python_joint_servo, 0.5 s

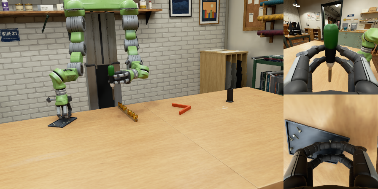R joints 24 5 23 70 45 -121 -142, 484 -362 768, 3 5 -100, -94 35 -1, 0, tips 18 -7 129, 18 7 129, -18 6 130, -18 -6 130. L joints -10 -6 42 55 106 -61 17, 609 -97 995, 47 -88 0, -88 -47 0, 22, tips 19 18 145, 18 -20 145, -18 -20 145, -18 18 145. Torso joints 726. Base. Camera 1921 -415 1242, -91 34 -25, 36 93 -5
right.servo_j([0.418, 0.083, 0.409, 1.220, 0.782, -2.114, -2.474])
right.gripper.move(0.000)
right.move_thumb(0.018, -0.007, 0.129)
right.move_index(0.018, 0.007, 0.129)
right.move_middle(-0.018, 0.006, 0.130)
right.move_ring(-0.018, -0.006, 0.130)
left.servo_j([-0.174, -0.108, 0.733, 0.955, 1.851, -1.062, 0.294])
left.gripper.move(0.022)
left.move_thumb(0.019, 0.018, 0.145)
left.move_index(0.018, -0.020, 0.145)
left.move_middle(-0.018, -0.020, 0.145)
left.move_ring(-0.018, 0.018, 0.145)
torso.move(0.726)
base.move(0.000, 0.000, 0.000)

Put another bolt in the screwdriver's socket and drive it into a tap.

right.servo_j([0.419, 0.067, 0.444, 1.236, 0.818, -2.170, -2.439])
right.move_thumb(0.018, -0.003, 0.127)
right.move_index(0.018, 0.000, 0.125)
right.move_middle(-0.018, -0.002, 0.125)
right.move_ring(-0.018, 0.002, 0.126)
left.servo_j([-0.174, -0.109, 0.734, 0.956, 1.852, -1.062, 0.294])
left.gripper.move(0.007)
left.move_thumb(0.018, -0.013, 0.127)
left.move_index(0.017, 0.023, 0.119)
left.move_middle(-0.019, 0.023, 0.120)
left.move_ring(-0.019, -0.026, 0.115)
